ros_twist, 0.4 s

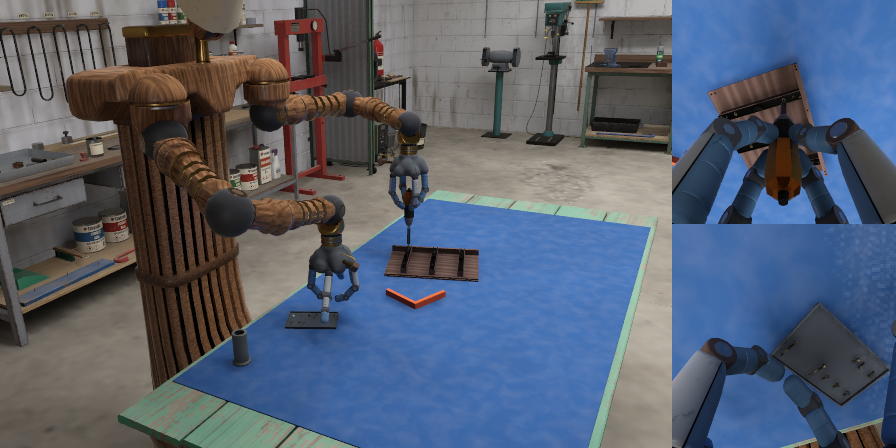R 490 -46 50, 0 0 -100, -94 -35 0, 6, tips 0 -13 163, 146 0 158, 0 13 163, -144 0 159. L 507 458 204, 2 -2 -100, -70 71 -2, 24, tips 0 21 179, 22 0 178, 0 -23 179, -22 0 178. Base. Camera 1338 -1448 866, -48 81 -33, 87 50 -3

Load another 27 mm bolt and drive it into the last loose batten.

right_twist: {linear: {x: 0.000, y: 0.000, z: 0.000}, angular: {x: 0.00, y: 0.00, z: 0.00}}
right_gripper: {position: 0.006}
right_thumb: {thumb_x: 0.000, thumb_y: 0.000, thumb_z: 0.000}
right_index: {index_x: 0.000, index_y: 0.000, index_z: 0.000}
right_middle: {middle_x: 0.000, middle_y: 0.000, middle_z: 0.000}
right_ring: {ring_x: 0.000, ring_y: 0.000, ring_z: 0.000}
left_twist: {linear: {x: 0.001, y: -0.002, z: -0.008}, angular: {x: 0.00, y: 0.00, z: 0.00}}
left_gripper: {position: 0.010}
left_thumb: {thumb_x: 0.000, thumb_y: 0.000, thumb_z: 0.000}
left_index: {index_x: 0.000, index_y: 0.000, index_z: 0.000}
left_middle: {middle_x: 0.000, middle_y: 0.000, middle_z: 0.000}
left_ring: {ring_x: 0.000, ring_y: 0.000, ring_z: 0.000}
cmd_vel: {linear: {x: 0.000, y: 0.000}, angular: {z: 0.000}}
